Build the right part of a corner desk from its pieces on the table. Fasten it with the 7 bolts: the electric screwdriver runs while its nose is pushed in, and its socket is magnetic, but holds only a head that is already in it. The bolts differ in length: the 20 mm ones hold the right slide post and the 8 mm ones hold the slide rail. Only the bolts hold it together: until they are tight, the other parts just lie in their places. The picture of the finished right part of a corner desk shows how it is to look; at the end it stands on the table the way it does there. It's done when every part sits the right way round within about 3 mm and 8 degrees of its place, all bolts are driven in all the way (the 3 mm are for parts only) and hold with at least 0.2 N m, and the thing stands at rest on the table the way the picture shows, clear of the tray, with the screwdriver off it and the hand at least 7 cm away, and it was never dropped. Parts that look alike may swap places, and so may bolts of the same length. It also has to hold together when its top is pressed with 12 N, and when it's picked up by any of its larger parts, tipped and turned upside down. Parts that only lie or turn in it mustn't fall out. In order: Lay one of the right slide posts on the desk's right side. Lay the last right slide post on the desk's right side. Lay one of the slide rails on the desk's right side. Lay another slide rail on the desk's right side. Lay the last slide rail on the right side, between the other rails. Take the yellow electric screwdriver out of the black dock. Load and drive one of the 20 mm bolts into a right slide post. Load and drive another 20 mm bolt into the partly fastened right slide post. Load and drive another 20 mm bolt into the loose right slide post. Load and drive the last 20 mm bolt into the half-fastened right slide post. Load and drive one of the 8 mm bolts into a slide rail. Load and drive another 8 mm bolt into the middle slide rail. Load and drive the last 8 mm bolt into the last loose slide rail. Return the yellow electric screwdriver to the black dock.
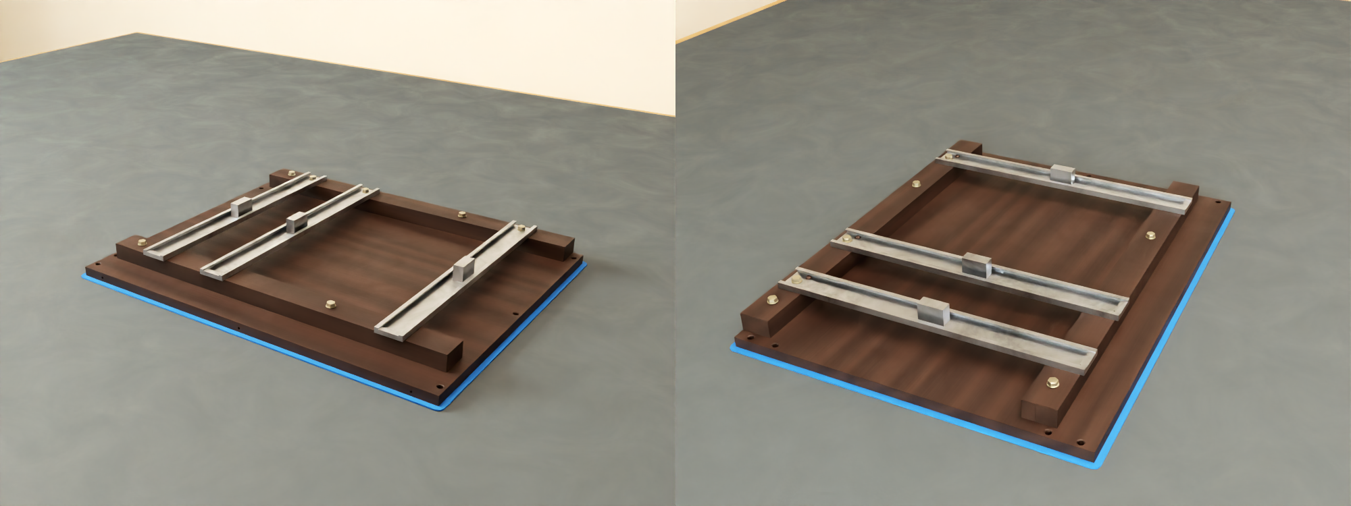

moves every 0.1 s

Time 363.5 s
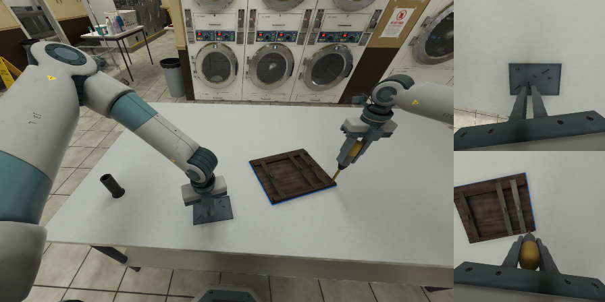C544 R608612355503600498600497496035e650541284 L480643318500600500595500531013e413528338

hold
hold
R499503499
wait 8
L500501499500500500503
L499504499
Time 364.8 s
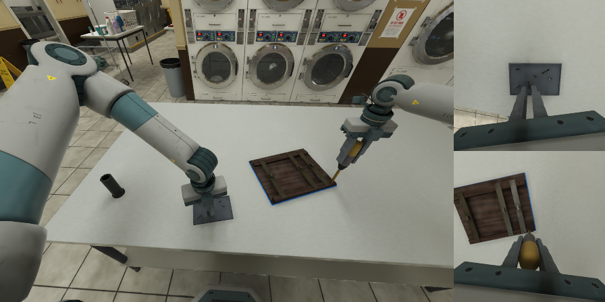C544 R608612355503600498600497495035e650541284 L480643318500600500595500531014e413529338

L499507499500500500496
L499511499
L500512500
L499511499
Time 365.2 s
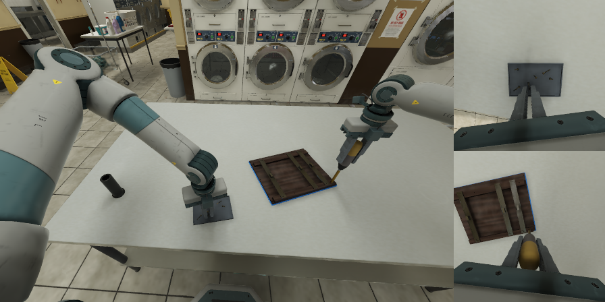C544 R608612355503600498600497495035e650541284 L480646318500600500595500531010e414531338

L499509499e495515502
L498506499e491517501
hold
hold
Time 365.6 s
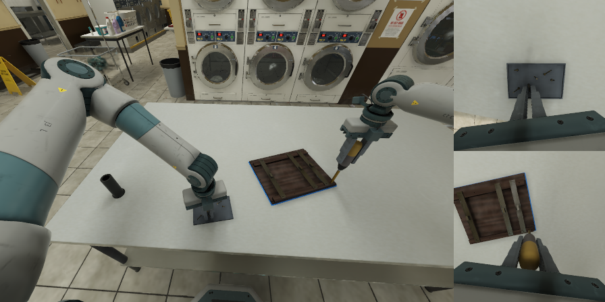C544 R608612355503600498600497495035e650541284 L480649318500600500595500531010e412536339

hold
R499504499
hold
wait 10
L499500499500500500490
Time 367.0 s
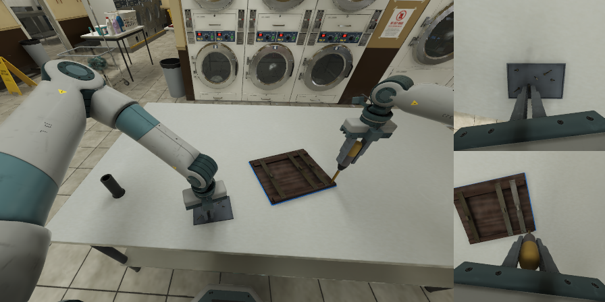C544 R608612355503600498600497495035e650541284 L480649318500600500595500531010e412537339

hold
hold
hold
hold
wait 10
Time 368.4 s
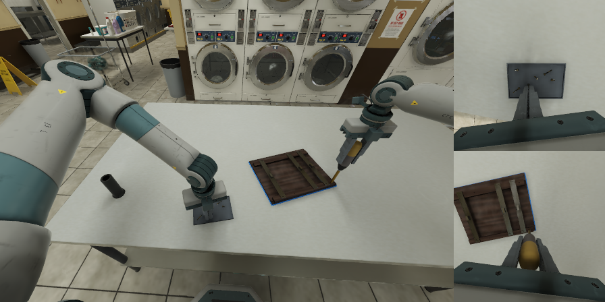C544 R608612355503600498600497495035e650541284 L480649318500600500595500531002e412537339

hold
hold
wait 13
R499503499 L500498499
R498503500 L500494499
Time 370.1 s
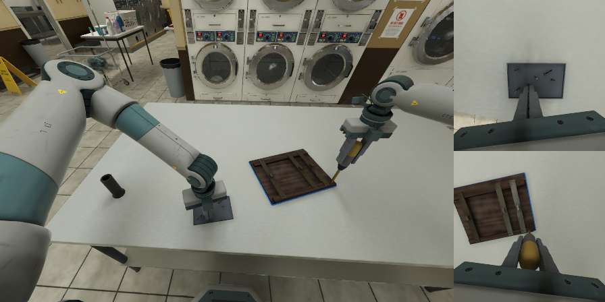C544 R608612355503600498600497495035e650541284 L480649318500600500595500531002e412537339

R498501500 L500487501500502499500
R498498499 L500480504500504497500
R497492499 L501477509499509493500
R495484499 L502477514499515489500
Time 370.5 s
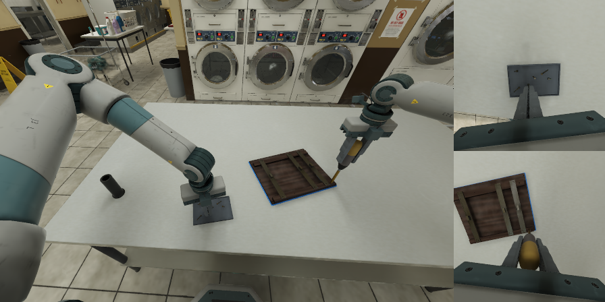C544 R607611355503600497600497495035e650541284 L480643320504600499597497526002e408533337

R488477501 L503480519499521485500
R478470503 L503484524500526481500
R465470504 L503488526501528479500
R453474506 L503491527502530477500
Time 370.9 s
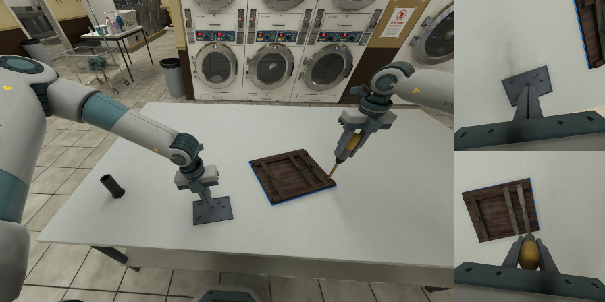C544 R600604356502600498600498495035e648538286 L482639327522597495597478499002e393532331

R442478508500500500500 L504493528504530476500e455520480
R435480509 L504493529506530476500
R431481509501500501500 L504492529509529475500
R431482510 L504492528510528475500
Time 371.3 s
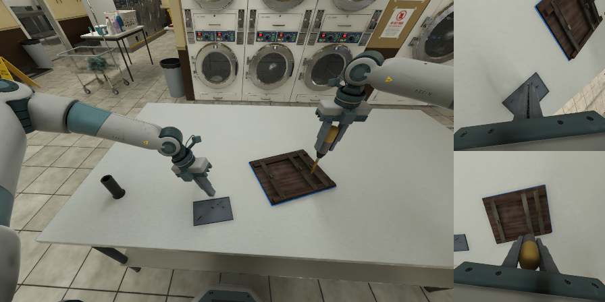C544 R581599359502600498600498495035e640534297 L483637336544589489583455466002e380540325

R432482510e459486539 L504491528512527474500
R433481511 L504490528513526474500
R435481511 L504490528515525474500
R435480509 L503489528516524473500
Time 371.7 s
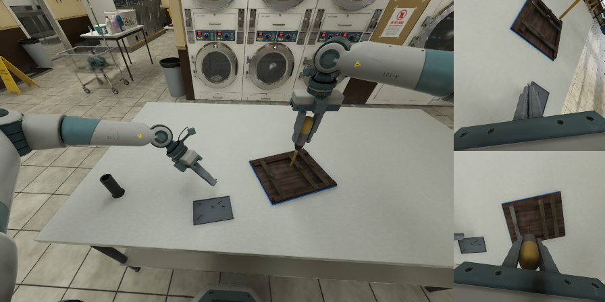C544 R560592362502600498600498495035e627528309 L485633345564576485555442439002e371553319

R435478507501501501500 L503489528517523473500
R434477507 L502489528519521473500
R434478508e448484529 L502489529520519472500
R435480509 L501488529521518472500
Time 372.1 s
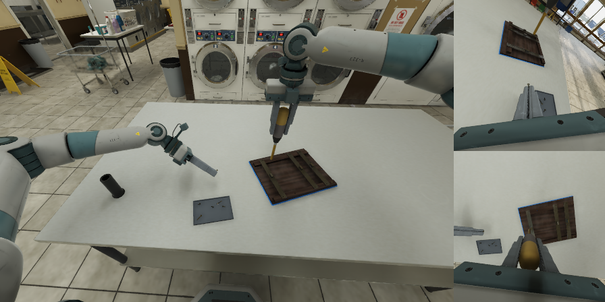C544 R539586365501600499600499494035e612524318 L486630354579558481521445419002e368569314

R435482509 L501488529522516472500
R435482509 L502488529523515472500
R434482510501500501500 L503488528524513472500
R433481510 L503488528525511472500
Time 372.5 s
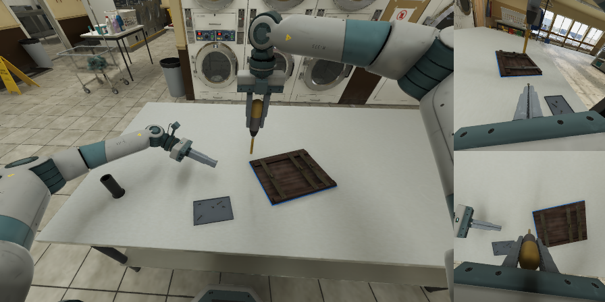C544 R518581368501600499600499494035e594520326 L486626364591537479492465407002e372584312

R434481509 L502488527524509472500
R435481509 L502489526523507474500
R439483508 L501491521519505478500
R444487507501500501500 L501493515514503484500
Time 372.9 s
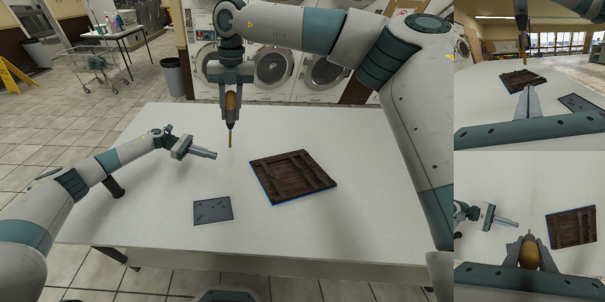C544 R498576372501600499600499494035e574517330 L486623372596516477478493403002e381596313

R454493505 L501495509509502490500
R465499503 L502496504505501495500
R478504502
R489506500
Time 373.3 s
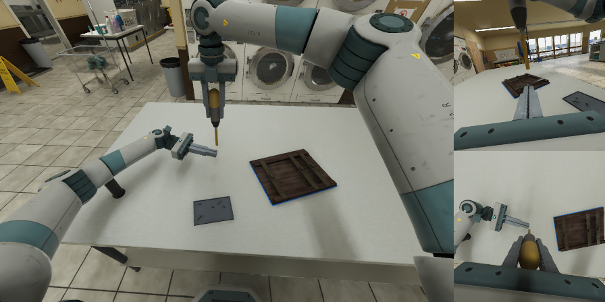C544 R486576373500600499600500494035e561517331 L486623374597511477477500403002e385599313

R496506499
hold
R501500499
hold
hold
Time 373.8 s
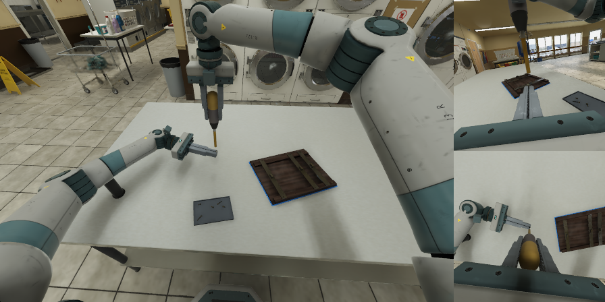C544 R485578373500600499600500494035e560518332 L486623374597511477477500403002e385599313

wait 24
R501501499501500500500
R501505500
R502510501
R502514502
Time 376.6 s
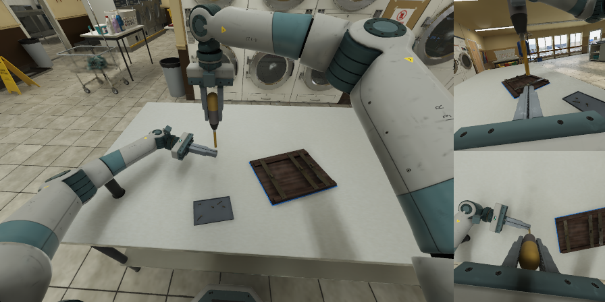C544 R485579374500600500600500494035e560519332 L486623374597511477477500403002e385599313

R501515501
R501513500
R501508499
R501504499 L500498498
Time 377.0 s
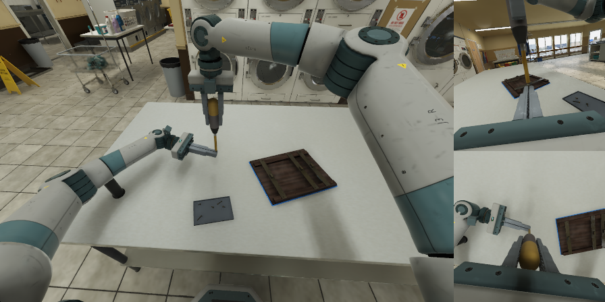C544 R486584374500600500600500494035e560521333 L486623374597511477477500403002e385599313

R500501499
hold
hold
R500498498
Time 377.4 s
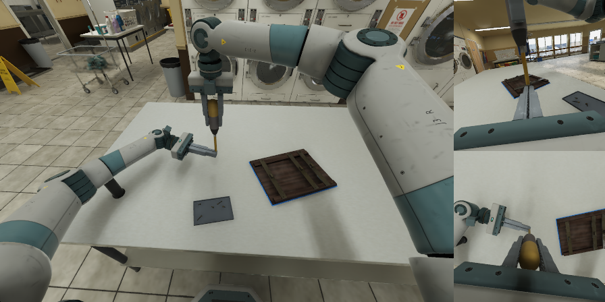C544 R485585374500600500600500494035e560522333 L486623374597511477477500403002e385599313

hold
R501498497
R502498497
R503498498
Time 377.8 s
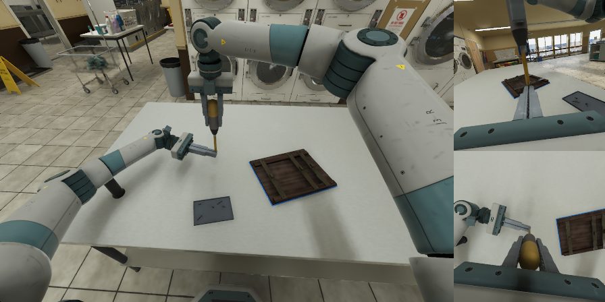C544 R485585374500600500600500494035e560522333 L486623374597511477477500403002e385599313

R503498499
R502498500
R501498500500507500500
R500498499501516500500 L501499499
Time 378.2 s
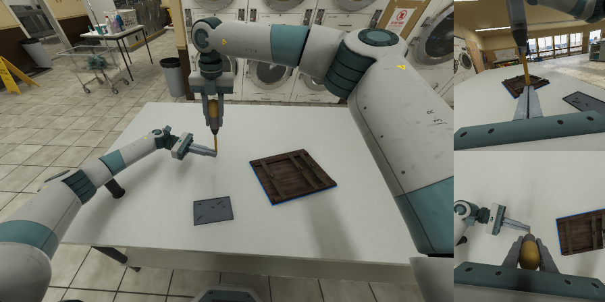C544 R486585374500600500600500493035e560522333 L486622374597511477477500403002e385599313

R500498499501530500500
R500498498501541500500e496493498
R501499498501548500500
R501499499500551500500
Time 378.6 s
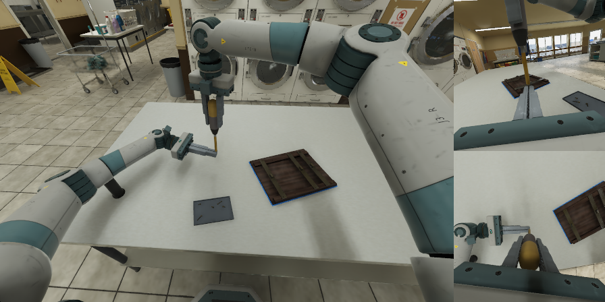C544 R485585374501600500590499456035e560520332 L486623374597511477477500403002e385599313

R501499499500552500500
R501498499500553501500
R501499499501553500500
R501499499501552500500
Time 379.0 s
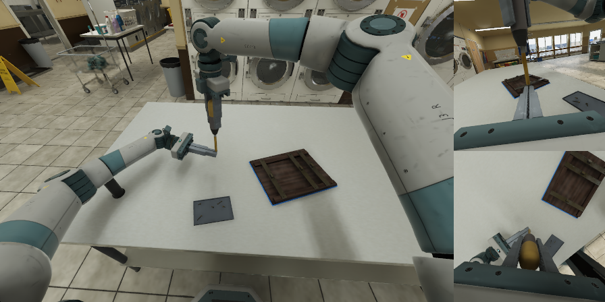C544 R486585374501600500551499414035e559517331 L486622374597511477477500403002e385599313

R500499499501546500500
R500498500501537500500
R501497499501524500500
R501497499
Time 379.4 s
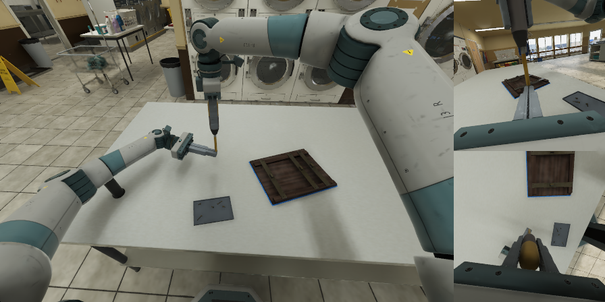C544 R485585375501600499509499400035e558515331 L486622374597511477477500403002e385599313

R501498499
hold
hold
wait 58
R502499499
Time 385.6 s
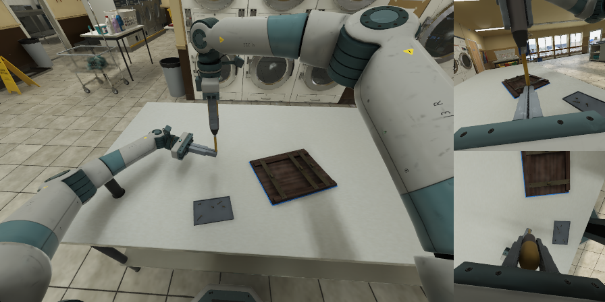C544 R485585375501600499505499400035e558515331 L486622374597511477477500403002e385599313

hold
hold
hold
L501498498500500500514
